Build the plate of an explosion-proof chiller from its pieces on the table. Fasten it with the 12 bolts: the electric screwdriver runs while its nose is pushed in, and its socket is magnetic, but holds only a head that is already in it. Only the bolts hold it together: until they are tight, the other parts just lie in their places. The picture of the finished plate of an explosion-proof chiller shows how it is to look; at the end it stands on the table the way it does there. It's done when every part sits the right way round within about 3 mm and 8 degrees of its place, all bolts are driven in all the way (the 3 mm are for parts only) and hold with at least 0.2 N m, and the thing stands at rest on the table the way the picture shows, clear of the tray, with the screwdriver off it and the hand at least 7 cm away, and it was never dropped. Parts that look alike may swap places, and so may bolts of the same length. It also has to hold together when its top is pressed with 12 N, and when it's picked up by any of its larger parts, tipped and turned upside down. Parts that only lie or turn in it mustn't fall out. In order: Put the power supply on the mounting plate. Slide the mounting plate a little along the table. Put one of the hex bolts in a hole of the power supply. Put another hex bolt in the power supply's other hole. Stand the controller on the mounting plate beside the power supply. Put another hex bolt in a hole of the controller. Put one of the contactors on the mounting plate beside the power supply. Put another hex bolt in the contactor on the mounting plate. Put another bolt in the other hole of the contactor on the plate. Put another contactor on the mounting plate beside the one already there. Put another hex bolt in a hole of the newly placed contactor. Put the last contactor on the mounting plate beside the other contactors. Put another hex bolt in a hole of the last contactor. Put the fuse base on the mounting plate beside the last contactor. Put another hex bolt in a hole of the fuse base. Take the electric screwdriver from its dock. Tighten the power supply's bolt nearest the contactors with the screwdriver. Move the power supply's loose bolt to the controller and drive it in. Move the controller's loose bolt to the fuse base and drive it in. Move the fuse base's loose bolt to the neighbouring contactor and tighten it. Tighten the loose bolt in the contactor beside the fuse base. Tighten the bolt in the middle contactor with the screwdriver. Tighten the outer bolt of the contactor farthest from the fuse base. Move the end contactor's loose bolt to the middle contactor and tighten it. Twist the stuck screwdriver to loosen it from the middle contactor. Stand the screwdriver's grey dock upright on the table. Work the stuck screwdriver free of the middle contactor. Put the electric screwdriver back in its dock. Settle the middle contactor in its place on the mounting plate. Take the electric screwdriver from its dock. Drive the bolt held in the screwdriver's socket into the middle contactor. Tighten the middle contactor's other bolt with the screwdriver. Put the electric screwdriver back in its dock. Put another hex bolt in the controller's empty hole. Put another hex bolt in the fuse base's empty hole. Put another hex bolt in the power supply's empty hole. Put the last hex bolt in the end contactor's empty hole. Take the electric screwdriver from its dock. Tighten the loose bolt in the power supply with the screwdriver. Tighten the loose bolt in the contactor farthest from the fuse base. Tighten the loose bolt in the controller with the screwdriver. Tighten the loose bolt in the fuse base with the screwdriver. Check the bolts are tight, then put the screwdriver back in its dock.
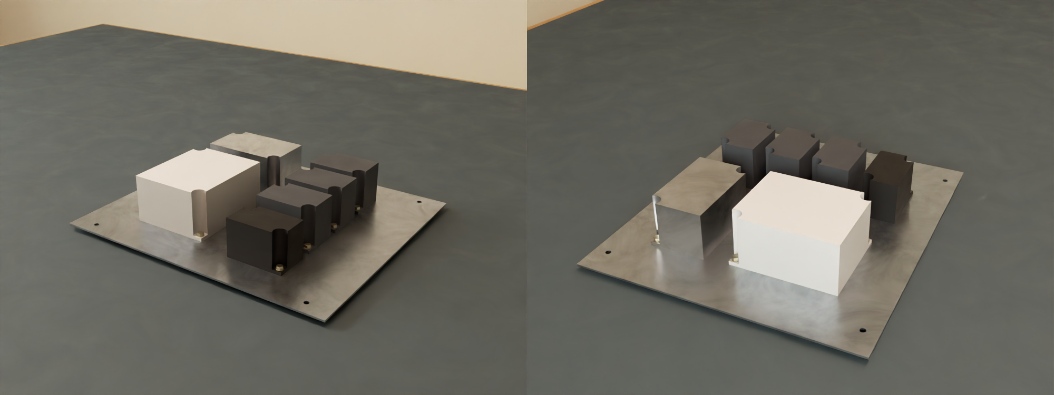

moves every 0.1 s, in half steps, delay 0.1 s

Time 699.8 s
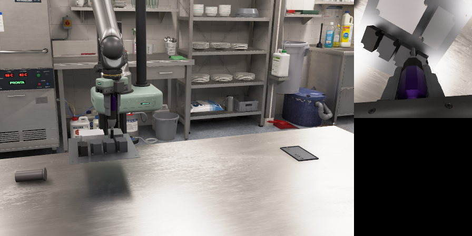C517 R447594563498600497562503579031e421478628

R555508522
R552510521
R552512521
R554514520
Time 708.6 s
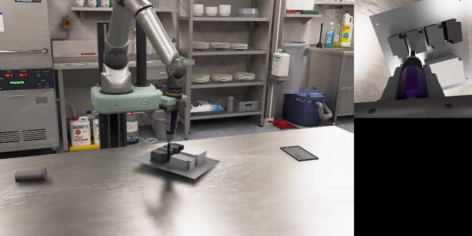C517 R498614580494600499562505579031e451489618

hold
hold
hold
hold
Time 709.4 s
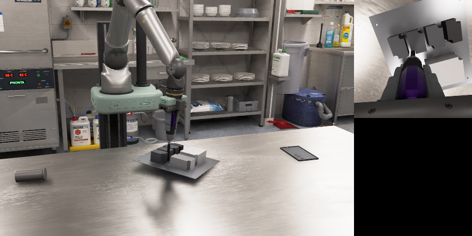C517 R497614580494600499562505579031e451489618

hold
hold
hold
hold
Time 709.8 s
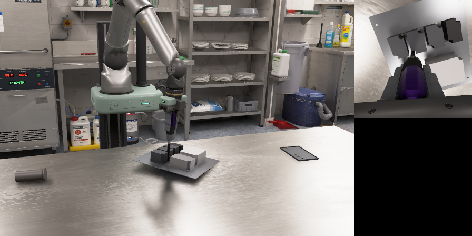C517 R497614580494600499562505579031e451489618

R500488500
R500488500500500494500
R500488500
R498488501502500493500
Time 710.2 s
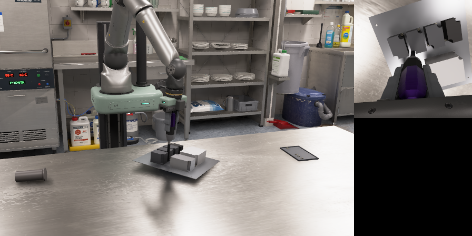C517 R497614579494600499562505579031e451489617

R497490500
R499492498502500493500
R499492498502500493500
R497492500502500493500
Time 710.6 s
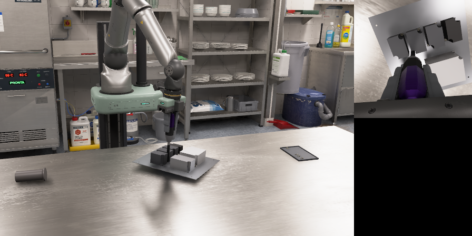C517 R497615579496600500562503579031e450490616

R497494500504500492500
R498494501
R500494500502500493500
R498494501502502493500
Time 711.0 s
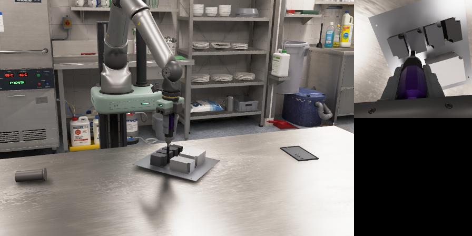C517 R496616579498600501562500579031e449491615

R498496501504502492500
R500496500
R501496502502498493500
R501496502
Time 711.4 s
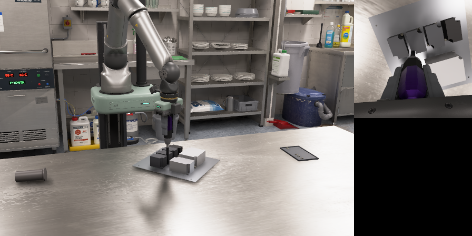C517 R495617578500600503562498578031e447491614

R500496503500500494500
R500498503
R500498503500500494500
hold
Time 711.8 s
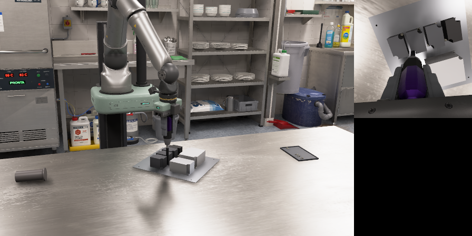C517 R495617578501600503562496579031e446492613

hold
hold
hold
hold
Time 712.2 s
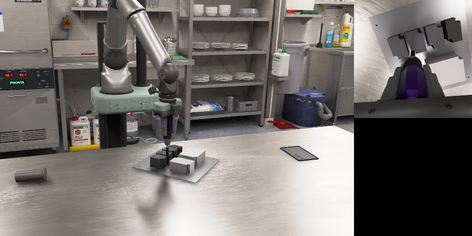C517 R495617578502600504562496579031e446492613

hold
hold
hold
hold
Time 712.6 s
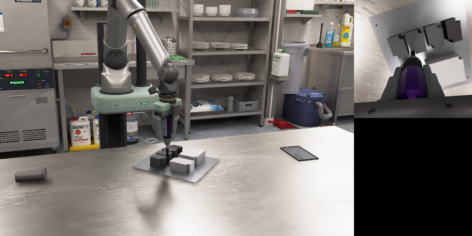C517 R495617578502600504562496579031e446492613

hold
hold
hold
hold
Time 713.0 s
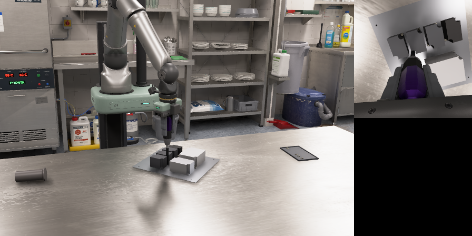C517 R495617578502600504562496579031e446492613

hold
hold
hold
hold
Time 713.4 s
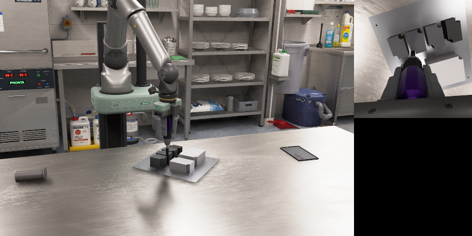C517 R495617578502600503562496579031e446492613

hold
hold
hold
hold
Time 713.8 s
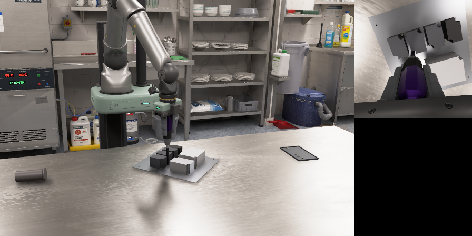C517 R495617578502600503562496579031e446492613

hold
hold
hold
hold
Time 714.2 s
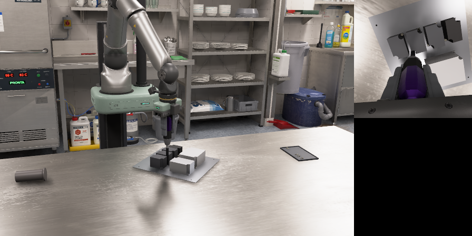C517 R495617578502600503562496579031e446492613

hold
hold
hold
hold
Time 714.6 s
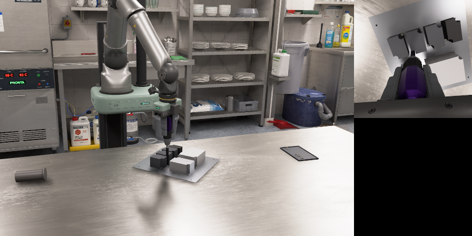C517 R495617578502600503562496579031e446492613

hold
hold
hold
hold
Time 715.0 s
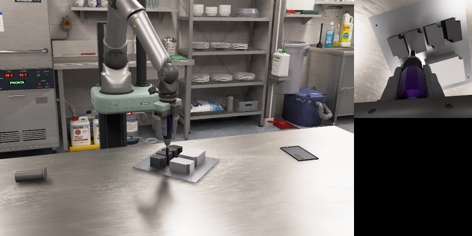C517 R495617578502600503562496579031e446492613

hold
hold
hold
hold
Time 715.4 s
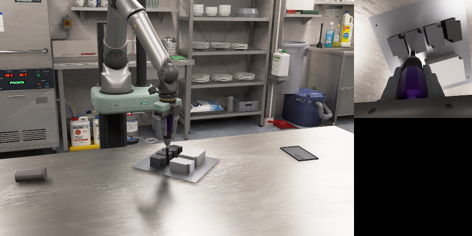C517 R495617578502600503562496579031e446492613

hold
hold
hold
hold
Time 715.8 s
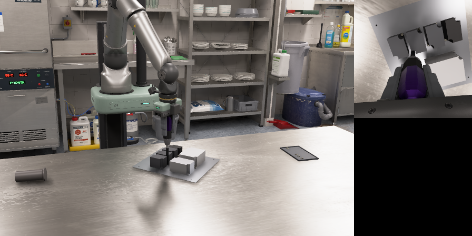C517 R495617578502600503562496579031e446492613

hold
hold
hold
hold
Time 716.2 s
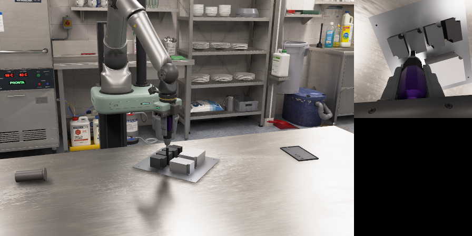C517 R495617578502600503562496579031e446492613

hold
hold
hold
hold
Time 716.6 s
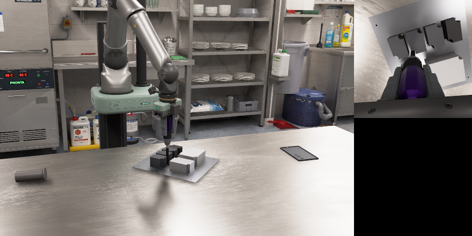C517 R495617578502600503562496579031e446492613

hold
R501498502502500496500
hold
R502498499503500497500
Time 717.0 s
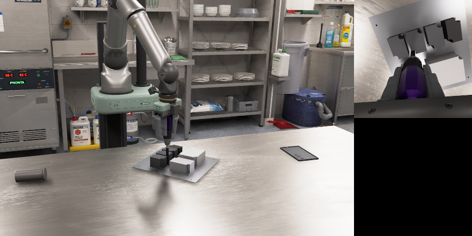C517 R495617578502600504561496579031e446492613

R505500496506500500500
R503500495
R502500493506500500500
R502500493504500502500
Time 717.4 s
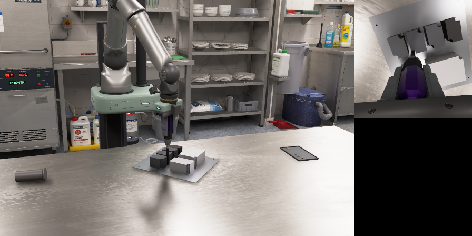C517 R495617577501600505561496579031e446493612

hold
hold
hold
hold
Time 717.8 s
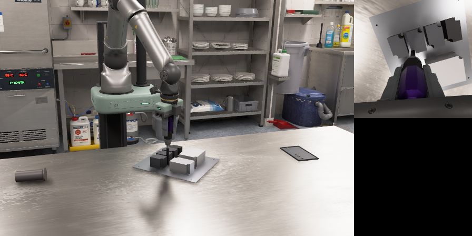C517 R495617577500600506561495579031e446493612

hold
hold
hold
R500500494503500500500
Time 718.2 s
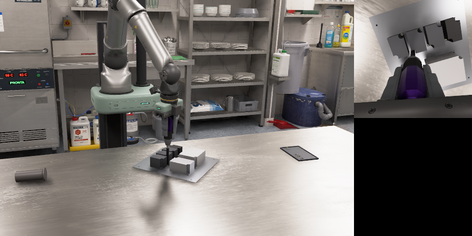C517 R495617577500600506561495579031e446493612

hold
hold
hold
hold
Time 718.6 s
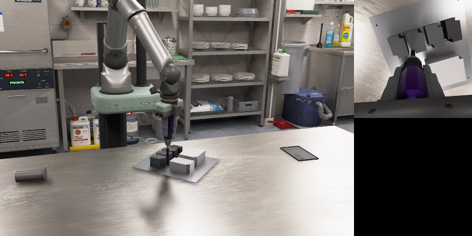C517 R495617577500600506561495579031e446494611

hold
hold
hold
hold
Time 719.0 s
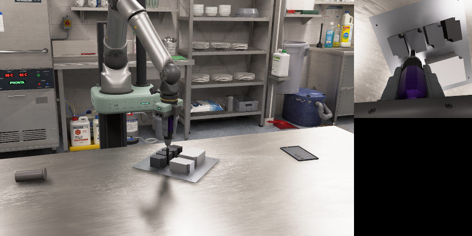C517 R495617577500600506561495579031e446494611

hold
hold
hold
hold
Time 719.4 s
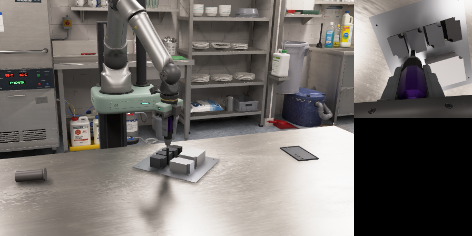C517 R495617577500600506561495579031e446494611

hold
hold
hold
hold
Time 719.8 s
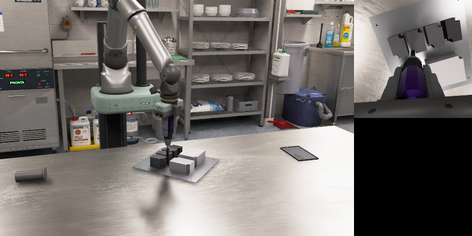C517 R495617577500600506561495579031e446494611

hold
hold
hold
hold
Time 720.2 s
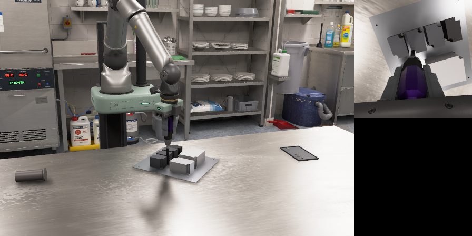C517 R495617577500600506561495579031e446494611

hold
hold
hold
hold
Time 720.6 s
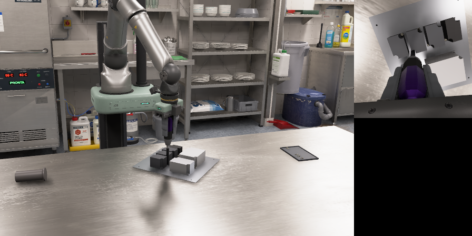C517 R495617577500600506561495579031e446494611

hold
hold
hold
hold
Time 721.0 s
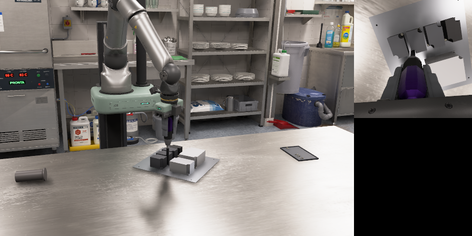C517 R495617577500600506561495579031e446494611

hold
hold
hold
hold
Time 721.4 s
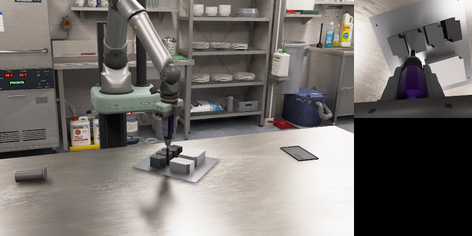C517 R495617577500600506561495579031e446494611

R500498497
R499498498500500500500
R498498501498500501500
hold
